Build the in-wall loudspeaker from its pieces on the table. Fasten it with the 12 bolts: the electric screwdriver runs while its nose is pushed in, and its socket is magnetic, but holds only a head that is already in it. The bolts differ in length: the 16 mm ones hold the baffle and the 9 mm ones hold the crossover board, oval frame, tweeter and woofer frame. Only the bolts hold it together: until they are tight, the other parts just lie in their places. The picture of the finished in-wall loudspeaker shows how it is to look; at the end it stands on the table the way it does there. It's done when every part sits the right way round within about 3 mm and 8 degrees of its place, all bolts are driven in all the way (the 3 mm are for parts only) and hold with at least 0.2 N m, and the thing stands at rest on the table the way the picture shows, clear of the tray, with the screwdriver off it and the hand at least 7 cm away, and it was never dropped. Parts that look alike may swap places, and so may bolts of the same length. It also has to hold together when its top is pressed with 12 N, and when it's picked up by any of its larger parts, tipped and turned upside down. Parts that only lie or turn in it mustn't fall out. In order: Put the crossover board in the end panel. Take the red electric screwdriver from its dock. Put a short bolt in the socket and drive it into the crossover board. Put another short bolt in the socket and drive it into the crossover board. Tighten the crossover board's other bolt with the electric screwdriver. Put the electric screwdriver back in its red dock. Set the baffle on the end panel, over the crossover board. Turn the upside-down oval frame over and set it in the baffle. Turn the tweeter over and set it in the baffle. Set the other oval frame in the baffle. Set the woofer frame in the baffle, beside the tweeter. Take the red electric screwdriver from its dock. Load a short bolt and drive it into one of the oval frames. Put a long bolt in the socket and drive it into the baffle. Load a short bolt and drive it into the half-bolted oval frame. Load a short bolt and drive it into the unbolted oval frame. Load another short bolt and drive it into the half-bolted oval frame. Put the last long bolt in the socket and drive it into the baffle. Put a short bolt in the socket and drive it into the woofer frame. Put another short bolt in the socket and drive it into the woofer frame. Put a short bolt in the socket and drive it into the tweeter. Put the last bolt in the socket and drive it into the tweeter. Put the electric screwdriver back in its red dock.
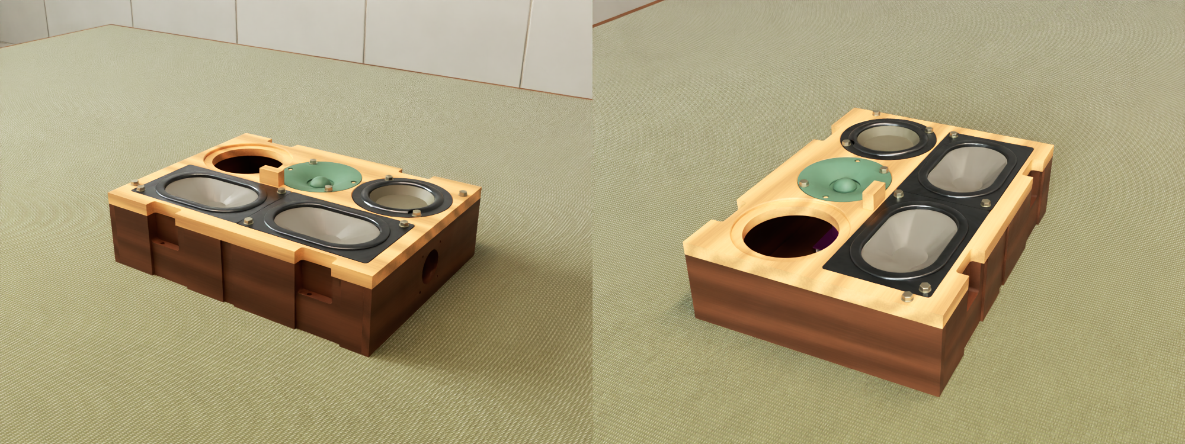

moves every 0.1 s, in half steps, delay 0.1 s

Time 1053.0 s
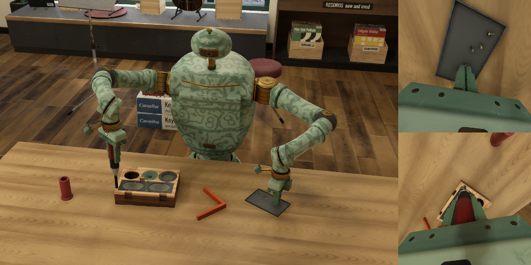C530 R423726586501600501432500573032e407674656 L576771581500600501551499586002e627709631

hold
hold
hold
hold
hold
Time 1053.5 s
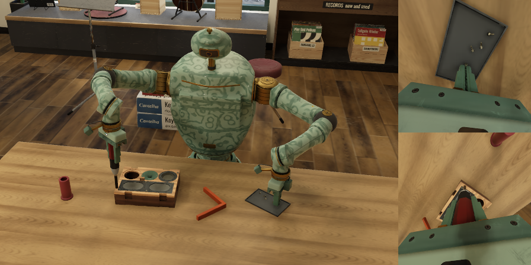C530 R423726586501600501432500573032e407674656 L576771581500600501551499586002e627709631

hold
hold
hold
hold
hold
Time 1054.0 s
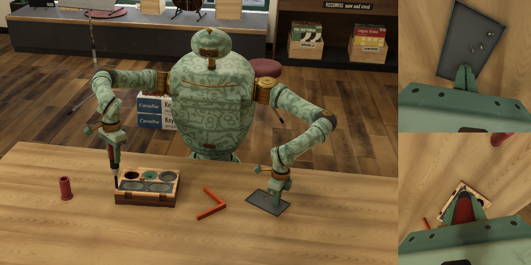C530 R423727586501600501432500573032e407675656 L576771581500600501551499586002e627709631

hold
hold
hold
hold
hold
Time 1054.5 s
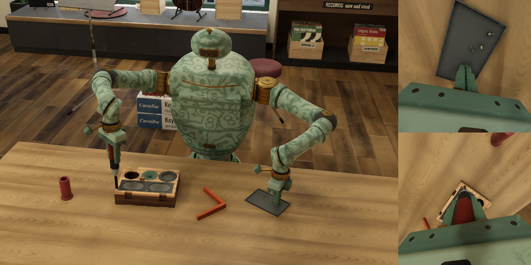C530 R423727586501600501432500573032e407675656 L576771581500600501551499586002e627709631

hold
hold
hold
hold
hold
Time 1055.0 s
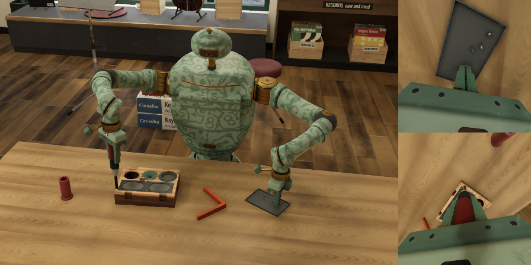C530 R423727586501600501432500573032e407675656 L576771581500600501551499586002e627709631

hold
hold
hold
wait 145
R499506502
R499500502
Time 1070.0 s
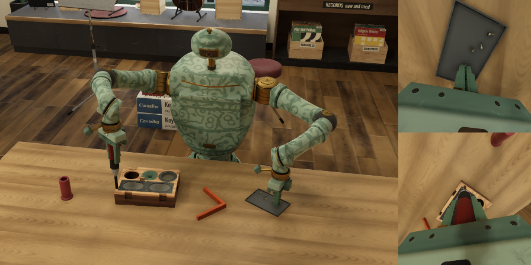C530 R423727586501600501432500573032e407675656 L576771581500600501551499586002e627709631

R500490500
R505478498
R509468496
R514460494
R514476494
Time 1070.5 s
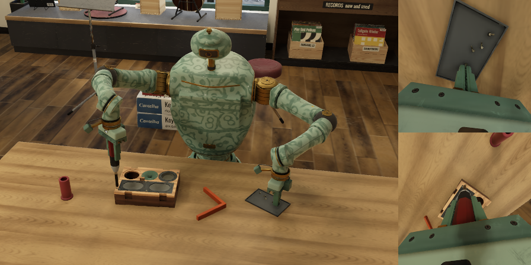C530 R424722585501600502432499573032e409673655 L576771581500600501551499586002e627709631

R509494496
R505504498
R502506501
hold
R501500503
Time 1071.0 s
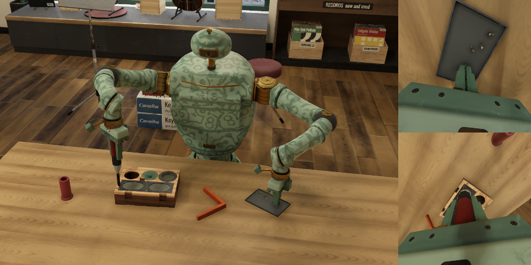C530 R425722585501600501432499573032e410672654 L576771581500600501551499586002e627709631

hold
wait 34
R500502500
R500512500
R500516500
R502512501
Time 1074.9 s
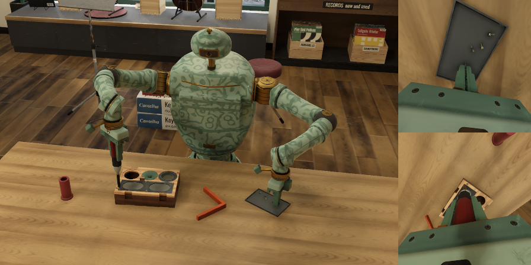C530 R426724585501600502432499573032e410673654 L576771581500600501551499586002e627709631

R504504502
R504500505
R502498505
R496498500
hold
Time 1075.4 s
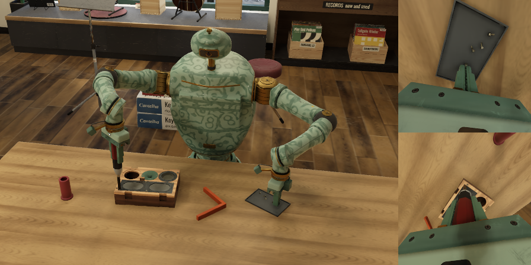C530 R426725585500600501432500573032e409674654 L576771581500600501551499586002e627709631

R504498500
R507498504
R497498505
R493498505
R497498501
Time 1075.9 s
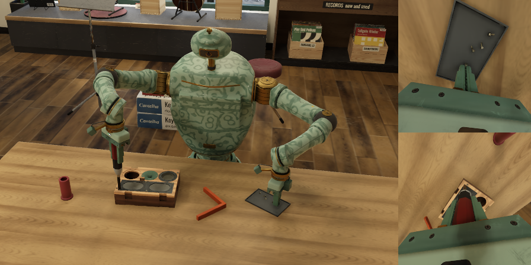C530 R426725585501600501432500573032e408674655 L576771581500600501551499586002e627709631

hold
R504498500
R501498503
hold
hold
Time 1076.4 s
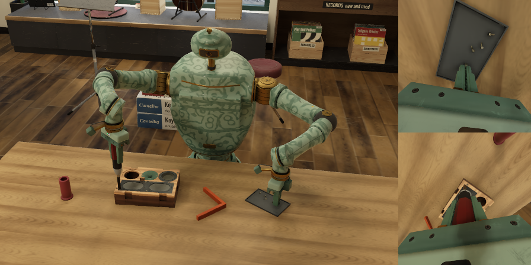C530 R426725585501600501432500573032e409674654 L576771581500600501551499586002e627709631

hold
hold
R502500501
R502502501
R502508501
R501512503
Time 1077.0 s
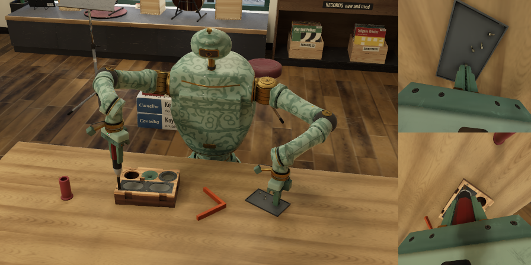C530 R426725585501600501432500573032e409674654 L576771581500600501551499586002e627709631

R501512503
R500512500
hold
hold
R501508503
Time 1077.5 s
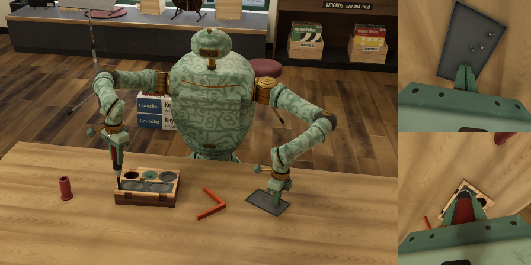C530 R426727585500600501432499573032e409675654 L576771581500600501551499586002e627709631

hold
hold
R500508500
hold
hold
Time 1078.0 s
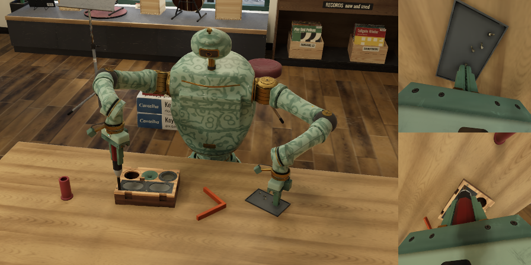C530 R426727585500600501432500573032e409675654 L576771581500600501551499586002e627709631

hold
hold
hold
hold
hold
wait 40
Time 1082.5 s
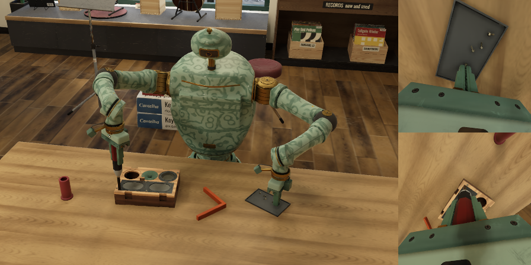C530 R426727585500600501432500573032e409675654 L576771581500600501551499586002e627709631

hold
hold
hold
hold
hold
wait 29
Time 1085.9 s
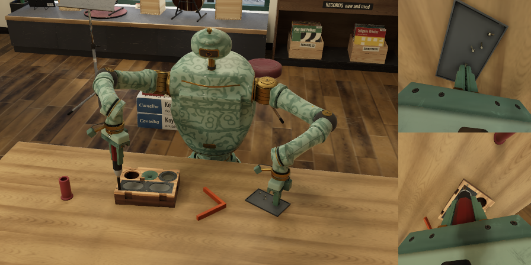C530 R426727585500600501432500573032e409675654 L576771581500600501551499586002e627709631

R502506501 L500500500
R502500501 L500496500
R504490502 L500490500
R508478502 L499484502
R522466505499498497500 L491478504503498504500
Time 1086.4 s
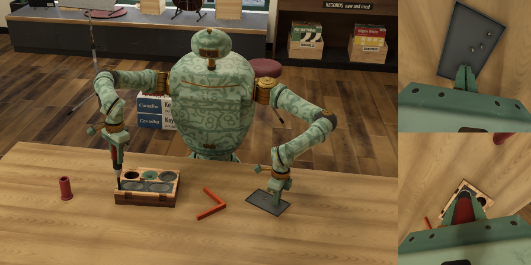C530 R426726584500600502432499573032e410674654 L576770581500600501551499586002e627708631

R545450512499496497500 L479474510508496511500
R564454519500494500500 L462474517513494518500
R579466521500492500500 L442480524519492528500
R589476523501490498500 L430482531526490533500
R594484528501490498500 L421484536530488538500
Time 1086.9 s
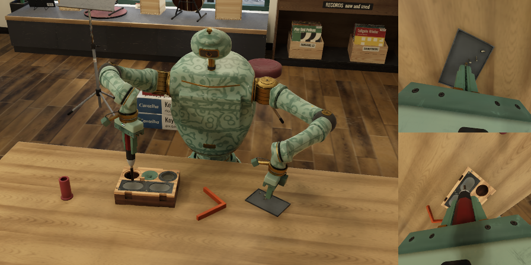C530 R441717588501600501429500570032e413669654 L567765584485598512547496588002e626708630

R593488530500490500500 L417484538534488540500
R594490528500490500500 L416482538535488541500
R597488525500490500500 L415480535535488541500
R597490525500490500500 L416480536534488540500
R596488527501490498500 L418480537536490539500
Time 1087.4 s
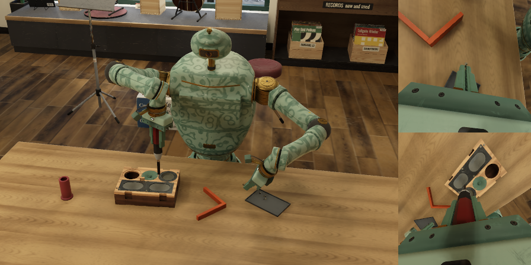C530 R465714594500600501422499563032e421666651 L545760593451580536541484590002e621716627

R595486529501490498500 L416478536537490537500
R595482529498490499500 L416476533537490537500
R595482529498490499500 L418476532537492537500
R595482529500490500500 L425478531538494535500
R595484526500490500500 L432478528534494531500
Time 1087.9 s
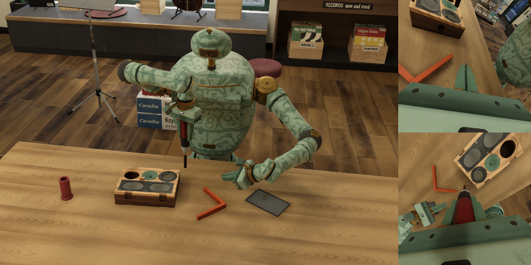C530 R493711602500600501417500555032e437662645 L522753602426541554542466584002e612731626

R587488522500490500500 L445478524527496525500
R572492521501492498500 L462482517519496519500
R550498517 L477486510512498511500
R527506509498498499500 L488488505
R511508505 L495490502
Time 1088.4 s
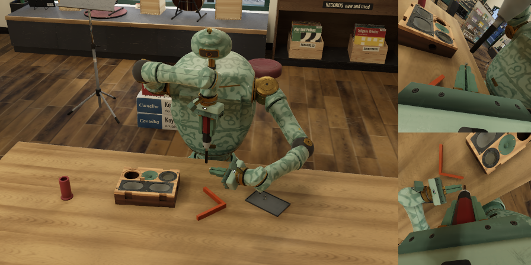C530 R509710606501600502414500550032e448661643 L513749606420521557546459579002e607737627

R504506502 L499494502499500502500
R500504500
hold
L500498500
hold
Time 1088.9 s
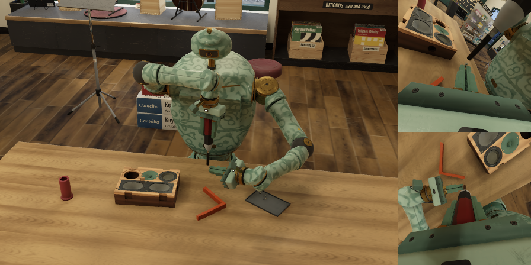C530 R509712606501600501413500550032e449663643 L513748606420520557546459579002e607737627

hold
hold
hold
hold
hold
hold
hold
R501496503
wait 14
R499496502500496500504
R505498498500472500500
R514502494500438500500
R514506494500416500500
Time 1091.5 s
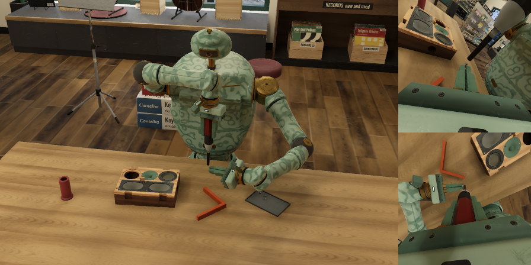C530 R510712605500600502407500538032e449663643 L513748606420520557546460579002e607737627

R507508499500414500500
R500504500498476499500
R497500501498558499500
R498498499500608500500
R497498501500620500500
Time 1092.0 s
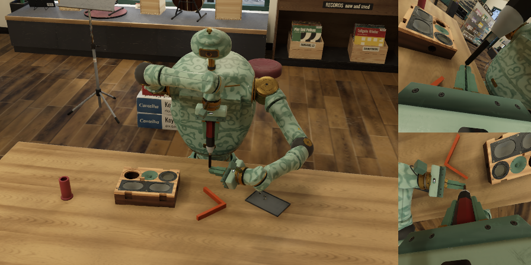C530 R511714604500600501404500526032e451663642 L513748606420521557546459579002e607737627

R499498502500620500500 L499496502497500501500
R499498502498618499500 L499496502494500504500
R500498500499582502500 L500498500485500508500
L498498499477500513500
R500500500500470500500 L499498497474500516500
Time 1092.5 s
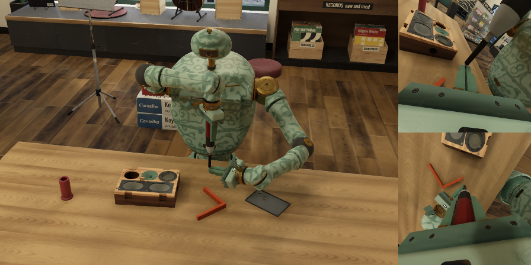C530 R512714605502600501461499592032e451664642 L513748605419522555547467582002e607737627

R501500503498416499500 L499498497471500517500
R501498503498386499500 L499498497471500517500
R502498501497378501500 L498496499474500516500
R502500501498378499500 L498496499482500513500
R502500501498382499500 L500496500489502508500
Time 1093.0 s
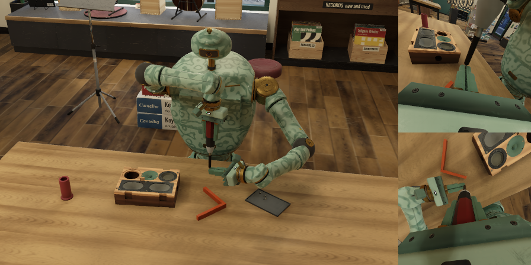C530 R511714604500600502406500534032e451664642 L513749605416523549549494587002e609739629

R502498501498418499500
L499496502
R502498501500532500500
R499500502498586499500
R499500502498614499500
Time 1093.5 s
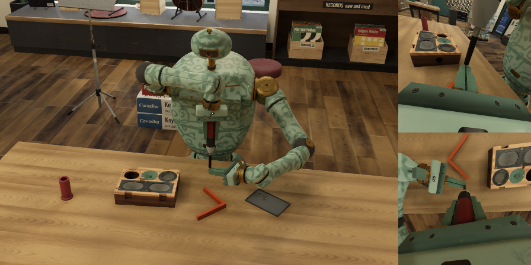C530 R511714604500600502401499516032e451663642 L513748604416523549550498586002e609739629

R498500504500620500500
R501500503500622500500e501512494
R501500503500618500500 Le503494499
R501498503500582500500
R500496504500536500500
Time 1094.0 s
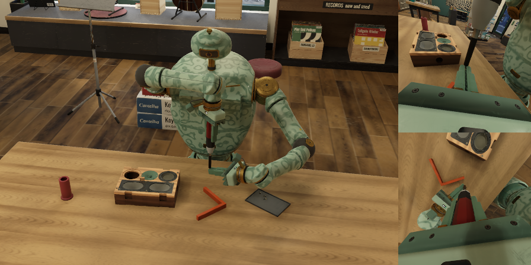C530 R512714605501600501455500589032e451665641 L513748604416523549550498586002e609739629

hold
hold
hold
hold
R499496502500500500490
R499494502
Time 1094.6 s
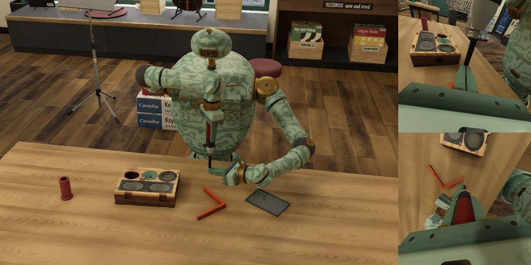C530 R512714605501600500462500592032e451665641 L513748604416523550550498586002e609739629

R499492502
R501492503502500501500
hold
hold
hold
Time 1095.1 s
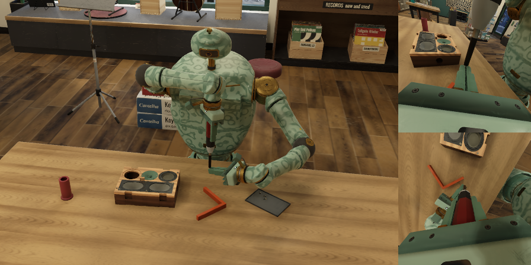C530 R512714605501600501462500592032e452665641 L513748604416522550550498586002e609739629

hold
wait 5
L499502502498498499514
L499502502498498499509
R499496502 L499500502500500500500
hold
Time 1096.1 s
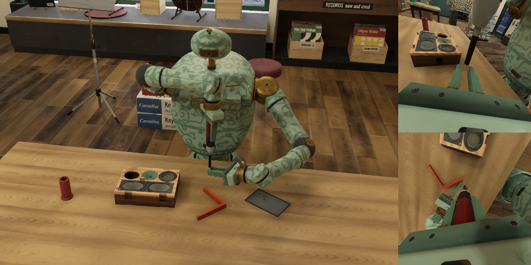C530 R512713605501600501462499592032e452665641 L513749605416523549550498587010e609739629

hold
hold
hold
hold
hold
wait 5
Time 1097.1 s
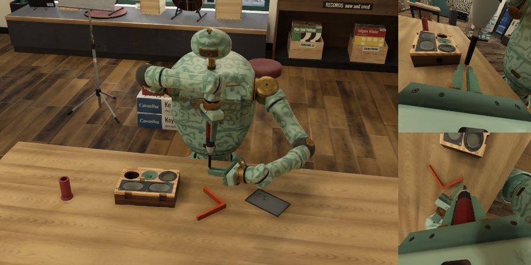C530 R512714605501600501462499592032e452665641 L513748604416523549550498587011e609739629

hold
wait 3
L502498501
R501494503 L504498500
R499492502 L510500498502500496500
R499488502 L514500494506498492500
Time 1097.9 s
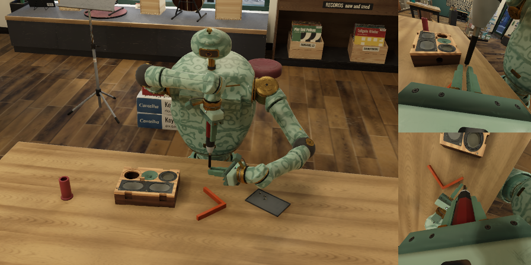C530 R512714605501600501462499592032e452665641 L513748604416523549550498587011e609739629

R495488502498498499500 L520504492516494481500
R490488502498496499500 L525508490529486465500
R480490499500492500500 L531510489542478449500
R471494496502488501500 L535512489550472438500
R458500494500482500500 L537512490554466434497
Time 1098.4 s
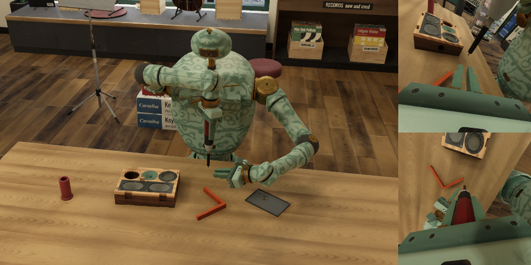C530 R510712605501600501459500591032e450663642 L518750602418533547538470587011e613734629

R447506493500478500500 L537512490554460434505
R440510494500474500500 L537512490552456434500
R438510493500474500500 L539512489549452435500
R437510492500472500500 L539510489548448437500
R434510493500472500500 L541510490544442440500
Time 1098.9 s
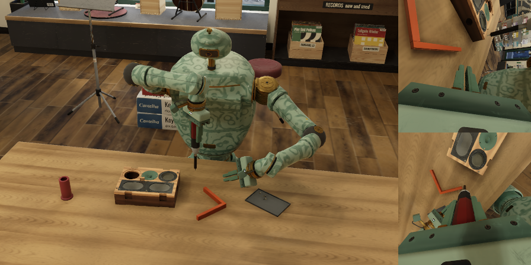C530 R496714602501600501442500581032e439664644 L527754598429558541477427564006e618724627

R436510494500474500500 L539510491540438440500
R437508495500476500500 L539510491537436440500
R446510495499478502500 L538510488535432444500
R460510495499482502500 L539510489532428447500
R475510496500488500500 L540510487526426448500
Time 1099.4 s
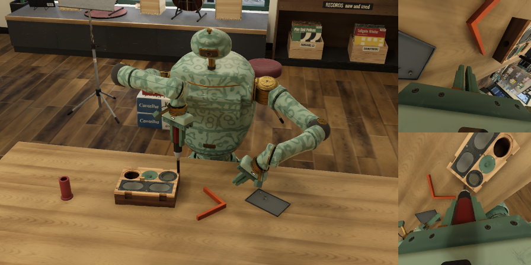C530 R478718600501600501423500564032e425667647 L538758593448580529416445499006e621715627

R485510499500494500500 L539508489524424449500
R490510502 L539508489520422452500
R496508503 L540508487517418455500
R501504503 L540508487512416459500
R502500501 L540506487508414459500
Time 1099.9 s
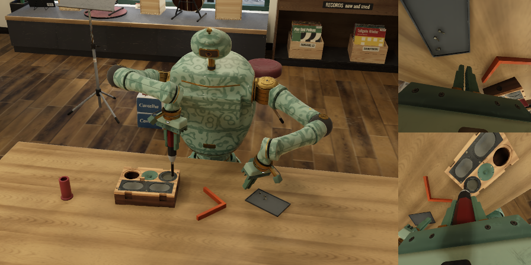C530 R475721600501600501421500561032e423669648 L549761589470594516427488433006e622710627

R502498501 L542506488504414462500
L540506487499414463500
L538508488496420469500
L532508490492432476500
L522508493493450483500
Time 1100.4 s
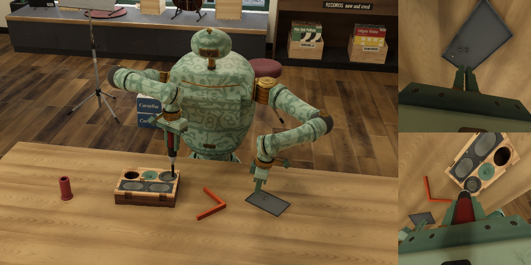C530 R476722599501600501421500561032e423669647 L560763586492600503485502401006e622708627

L513508497496472491500
L504506500
L501504503501498498500
L501502503
hold
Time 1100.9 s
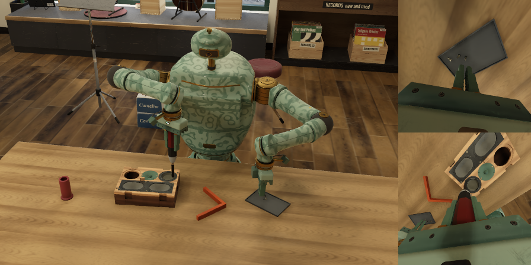C530 R476722599501600501421500561032e423669647 L563765585500600499510499400006e622709627

hold
hold
hold
hold
hold
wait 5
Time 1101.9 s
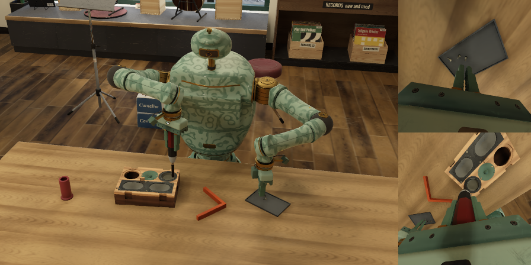C530 R476722599501600501421500561032e423669647 L563765585500600499510499400006e622709627

hold
hold
hold
hold
hold
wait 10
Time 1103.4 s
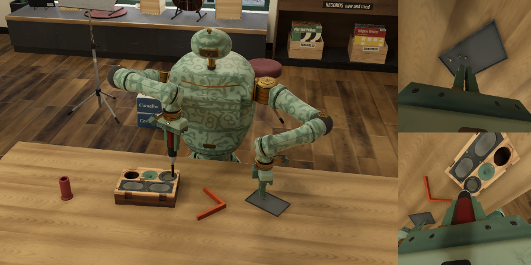C530 R476722599501600501421500561032e423669647 L563765585500600499510499400006e622709627

hold
hold
hold
hold
hold
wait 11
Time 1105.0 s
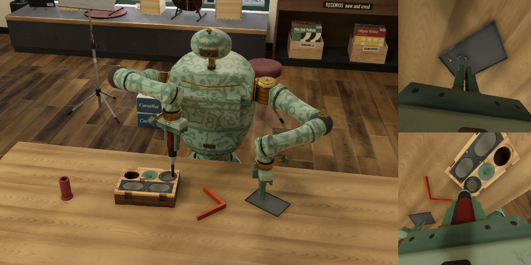C530 R476722599501600501421500561032e423669647 L563765585500600499510499400006e622709627

hold
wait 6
R499500502 L504508502498496499500
R498506504 L510524503498490499500
R500510504 L512532504499490502500
R501510503 L507524504499494502500
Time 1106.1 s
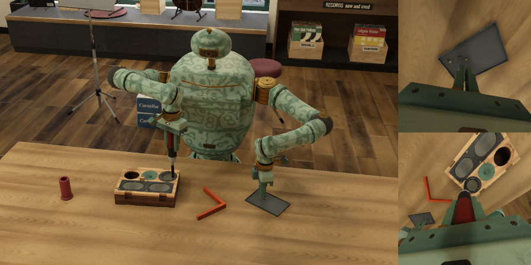C530 R475723600501600501421500561032e423669647 L564767585501600499513499401006e622710627

R502506501 L501514503
L497508501
hold
hold
L501500503
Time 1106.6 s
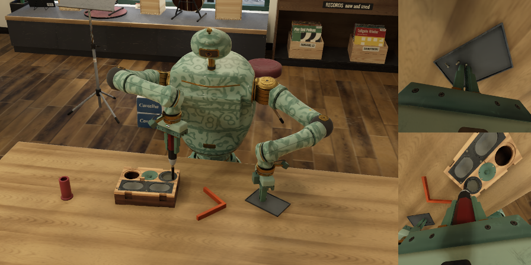C530 R476725600501600501421500561032e423670647 L565771585500600498515499401005e623713628

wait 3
L499500502500500500497
R499498502
R499502502500498500500
R500502504
R503498508 L502500501
